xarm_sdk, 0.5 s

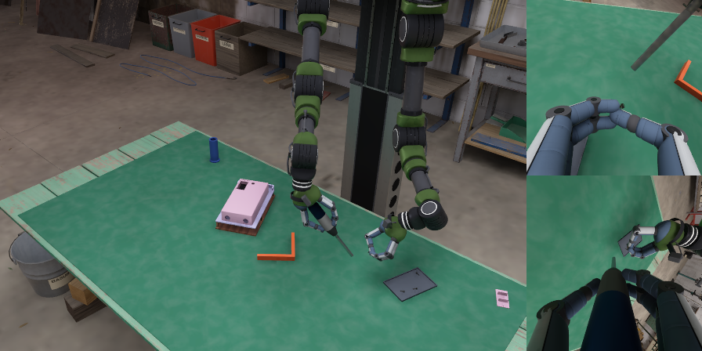R 595 262 235, -26 56 -78, -62 52 58, 26, tips 0 -25 145, 12 18 146, -12 19 146. L 504 377 109, 69 -22 -69, -23 -97 8, 0, tips 0 3 128, 12 -2 130, -12 -3 130. Base. Camera 1633 964 1231, -61 -57 -55, -68 73 -1
right.set_servo_cartesian([594.9, 262.0, 235.1, 143.3, 12.4, -139.0])
right.set_gripper_position(175)
right.move_thumb(0.0, -24.6, 144.8)
right.move_index(11.5, 18.3, 145.9)
right.move_middle(-11.5, 18.6, 146.3)
left.set_servo_cartesian([503.8, 376.6, 109.3, 173.0, -46.2, -8.3])
left.set_gripper_position(0)
left.move_thumb(0.0, 3.2, 127.7)
left.move_index(11.5, -2.5, 129.9)
left.move_middle(-11.5, -3.1, 130.1)
base.move(0.0, 0.0, 0.0)

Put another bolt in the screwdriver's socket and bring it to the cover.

right.set_servo_cartesian([594.9, 261.8, 236.1, 143.3, 12.4, -139.0])
right.set_gripper_position(77)
right.move_thumb(0.0, -3.6, 136.8)
right.move_index(11.5, -0.2, 138.3)
right.move_middle(-11.5, 3.5, 140.8)
left.set_servo_cartesian([515.5, 366.6, 114.6, 155.9, -37.1, 7.5])
left.move_thumb(0.0, 1.1, 126.6)
left.move_index(11.5, 0.5, 128.0)
left.move_middle(-11.5, 0.5, 127.9)
base.move(0.1, -0.1, 0.0)
